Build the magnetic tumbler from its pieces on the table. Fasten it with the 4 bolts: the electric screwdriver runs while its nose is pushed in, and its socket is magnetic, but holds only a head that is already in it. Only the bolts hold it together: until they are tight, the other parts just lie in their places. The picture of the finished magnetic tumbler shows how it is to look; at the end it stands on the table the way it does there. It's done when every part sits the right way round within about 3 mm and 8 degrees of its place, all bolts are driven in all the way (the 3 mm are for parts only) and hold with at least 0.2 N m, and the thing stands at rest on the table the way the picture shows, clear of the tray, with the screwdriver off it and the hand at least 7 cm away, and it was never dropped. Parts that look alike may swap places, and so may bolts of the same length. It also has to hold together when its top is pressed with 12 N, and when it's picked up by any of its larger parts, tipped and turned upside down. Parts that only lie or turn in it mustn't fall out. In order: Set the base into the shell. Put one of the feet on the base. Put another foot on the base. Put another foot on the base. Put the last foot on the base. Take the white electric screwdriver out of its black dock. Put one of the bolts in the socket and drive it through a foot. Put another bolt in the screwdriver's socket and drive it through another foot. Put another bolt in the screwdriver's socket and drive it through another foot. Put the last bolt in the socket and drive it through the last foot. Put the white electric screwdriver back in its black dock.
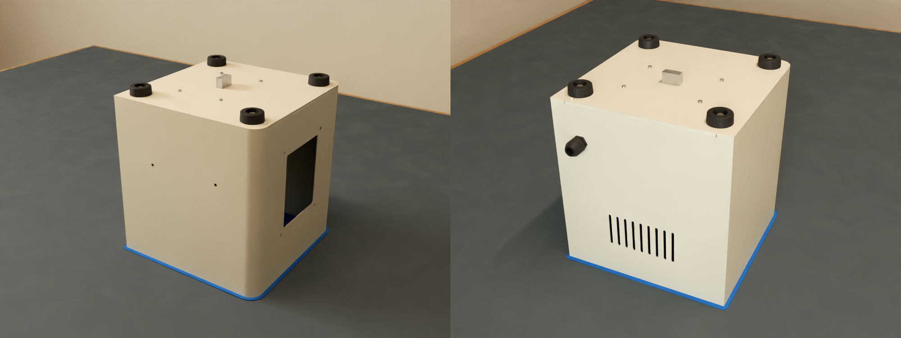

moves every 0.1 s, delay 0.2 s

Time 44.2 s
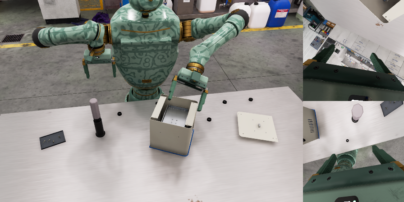C541 R442653475500600500400500493110e376617501 L528641413464547419591536480110e597601509

L482455524485525507500
L485466530489526503500e511501511
L489477536492526498500e511501512
L495491541496525493500e512502512
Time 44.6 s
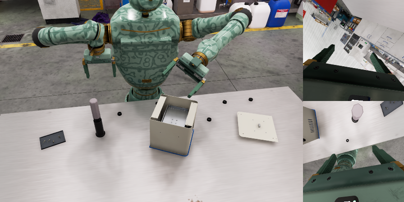C541 R442653475500600500400500493110e376617501 L519621418433519428572538442110e602601513

L503501541499524490500e511503511
L510510539502522486500e510503511
L518520535505518483500e509503511
L525525532507514480500e509502511
